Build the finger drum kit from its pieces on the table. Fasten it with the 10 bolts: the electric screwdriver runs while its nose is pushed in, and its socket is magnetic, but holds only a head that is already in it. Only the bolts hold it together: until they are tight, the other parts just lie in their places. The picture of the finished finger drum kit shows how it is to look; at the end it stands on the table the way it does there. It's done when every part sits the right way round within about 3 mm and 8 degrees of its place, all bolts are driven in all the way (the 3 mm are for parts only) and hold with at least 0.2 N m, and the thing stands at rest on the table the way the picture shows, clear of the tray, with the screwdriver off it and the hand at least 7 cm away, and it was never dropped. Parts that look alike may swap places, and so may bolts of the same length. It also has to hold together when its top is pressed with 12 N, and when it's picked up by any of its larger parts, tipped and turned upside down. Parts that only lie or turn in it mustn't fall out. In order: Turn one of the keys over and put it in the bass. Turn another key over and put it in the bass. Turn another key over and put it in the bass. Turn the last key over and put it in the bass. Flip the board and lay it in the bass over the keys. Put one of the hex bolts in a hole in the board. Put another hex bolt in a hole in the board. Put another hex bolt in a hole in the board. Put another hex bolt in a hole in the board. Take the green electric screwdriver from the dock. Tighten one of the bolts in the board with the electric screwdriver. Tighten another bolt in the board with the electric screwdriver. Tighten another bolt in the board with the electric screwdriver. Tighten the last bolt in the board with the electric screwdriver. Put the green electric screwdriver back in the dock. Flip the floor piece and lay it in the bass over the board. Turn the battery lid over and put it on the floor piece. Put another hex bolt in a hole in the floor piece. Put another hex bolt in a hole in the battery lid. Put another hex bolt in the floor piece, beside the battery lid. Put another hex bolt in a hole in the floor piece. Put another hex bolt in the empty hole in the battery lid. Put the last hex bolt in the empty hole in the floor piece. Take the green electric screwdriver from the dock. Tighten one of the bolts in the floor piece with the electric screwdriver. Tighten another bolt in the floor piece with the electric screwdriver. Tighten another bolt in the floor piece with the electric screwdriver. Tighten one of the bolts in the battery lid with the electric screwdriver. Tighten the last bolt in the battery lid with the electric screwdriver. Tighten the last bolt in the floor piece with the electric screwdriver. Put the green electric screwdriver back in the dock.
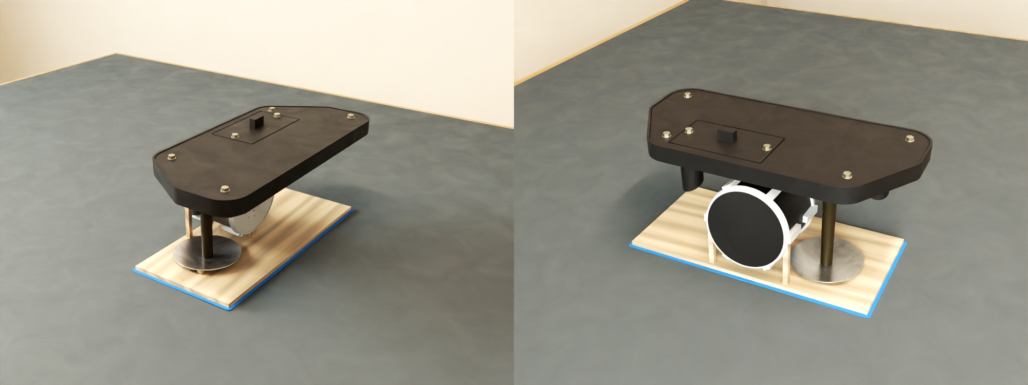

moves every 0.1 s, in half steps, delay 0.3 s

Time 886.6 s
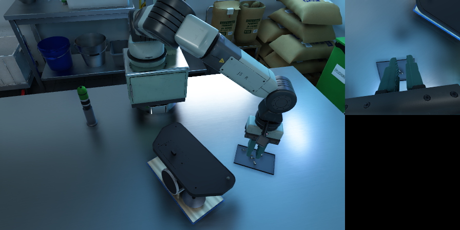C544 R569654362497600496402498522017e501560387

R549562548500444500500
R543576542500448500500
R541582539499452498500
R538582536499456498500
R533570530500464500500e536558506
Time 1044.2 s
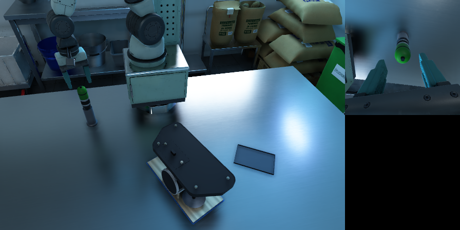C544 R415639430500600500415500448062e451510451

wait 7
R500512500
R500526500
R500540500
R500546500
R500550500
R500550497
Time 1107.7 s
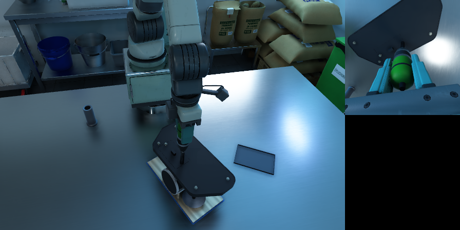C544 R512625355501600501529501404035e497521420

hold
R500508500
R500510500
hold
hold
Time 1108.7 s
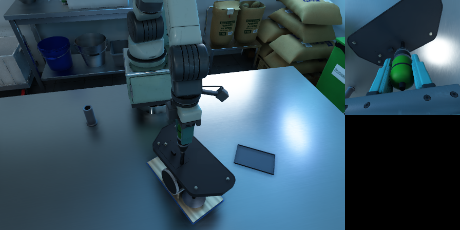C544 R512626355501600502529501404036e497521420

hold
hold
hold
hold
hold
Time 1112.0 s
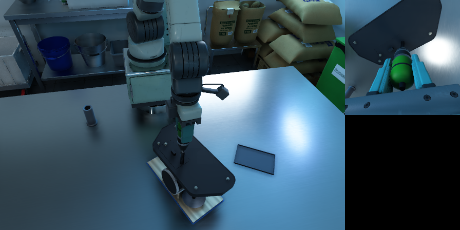C544 R511624355501600501529501404036e499521421

R448484560500508500500
R454502557500508500500
R464512547500506500500
R479518528
R489518512
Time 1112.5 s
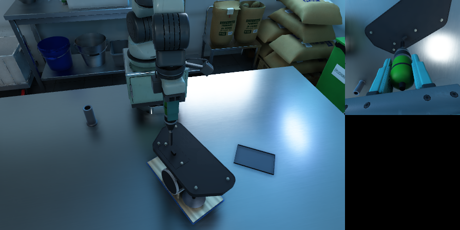C544 R501615368501600500524500403036e492512434

R495510504
hold
hold
hold
hold
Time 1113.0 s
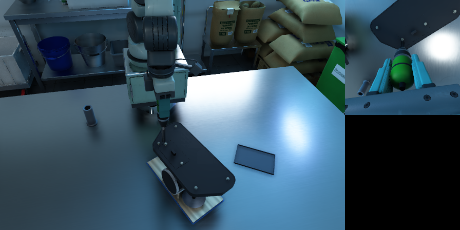C544 R497619373501600500522500402036e490511437

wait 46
R503500500
R506506500
R508512501
R508512501
R506508500
R503504500
hold
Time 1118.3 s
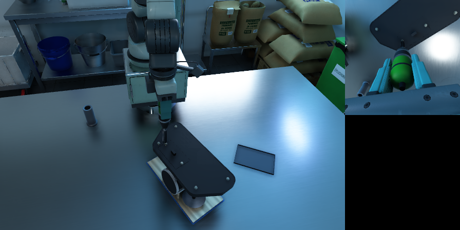C544 R498621373501600500522500402036e490511437

hold
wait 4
R500498503
hold
R500498500
hold
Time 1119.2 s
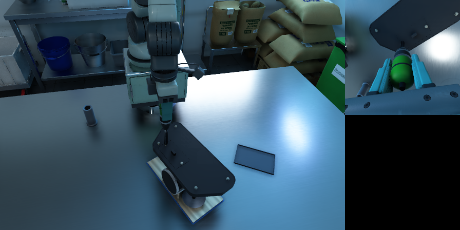C544 R499622373501600500522500402036e491512436

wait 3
R500500500
hold
R500502500
R500502500
R499502498
hold
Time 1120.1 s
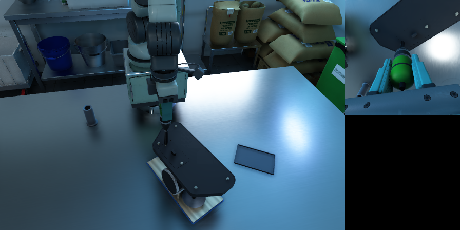C544 R499623373501600500522500402036e491512436

hold
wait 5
R500500500
R500504500
R500506500
R500508500
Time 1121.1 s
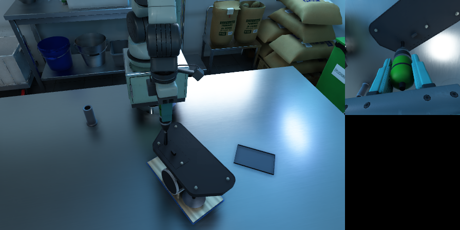C544 R498623373501600500522500402036e491512435

hold
R500506500
R500508500
hold
hold
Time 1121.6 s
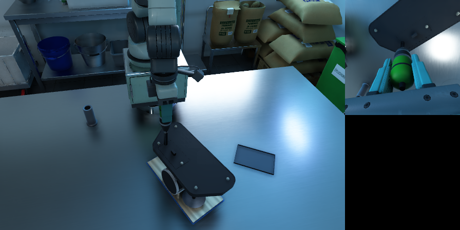C544 R498624373501600501522500402036e491512434

R500506500
R500508500
hold
R500508500
hold
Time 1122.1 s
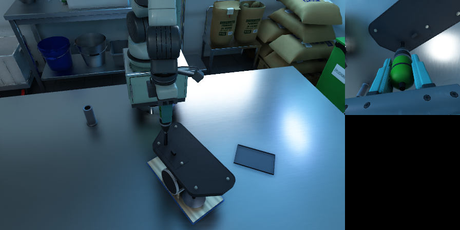C544 R498624373501600501522501402036e491512434

hold
R500508500
hold
hold
R500508500
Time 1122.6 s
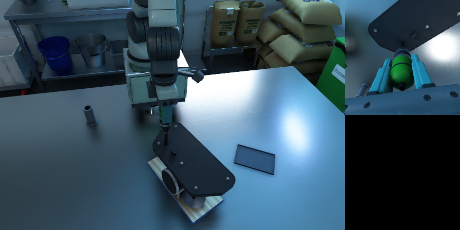C544 R498625373501600501522501402036e492512434

hold
hold
R500508500
hold
R500508500
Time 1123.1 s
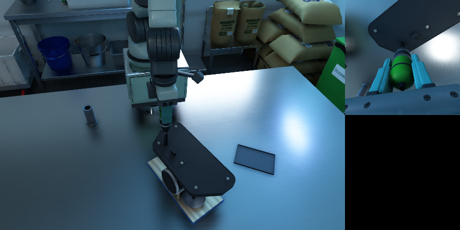C544 R498625373501600501522501403036e492513434

hold
R500508500
hold
R501508502
hold
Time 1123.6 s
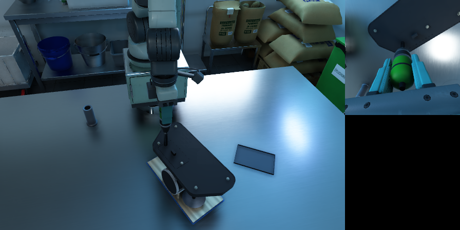C544 R498626373501600501522501402036e492513433

R500508500
hold
R500510500
hold
hold
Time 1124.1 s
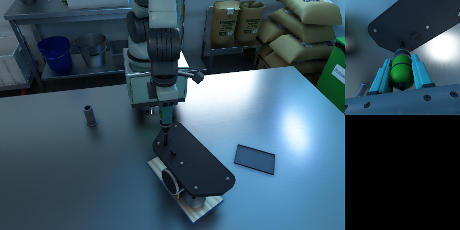C544 R498626373501600501523500403036e492513433

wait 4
R500504500
R500488500
R494470500500502500500
R473462502500506500500
R457464502500510500500
R463480503500508500500
R480500501500504500500
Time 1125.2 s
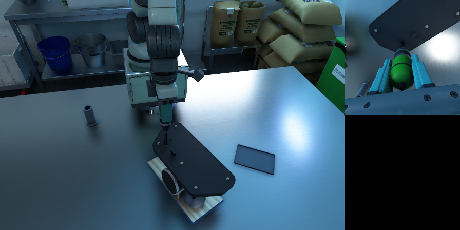C544 R498623373501600501522501402036e491512435

hold
R497500500
hold
hold
hold
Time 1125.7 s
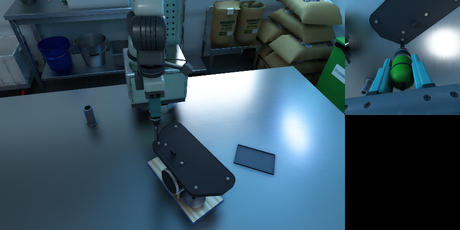C544 R491619374501600501516501401036e488510438

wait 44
R503502500
R506508500
R508512501
R508512501
R507508502
hold
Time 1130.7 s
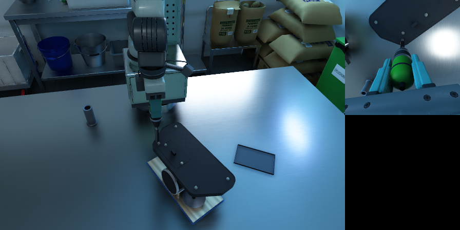C544 R491620373501600501516500401036e488511437

hold
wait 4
R500500497
hold
hold
hold
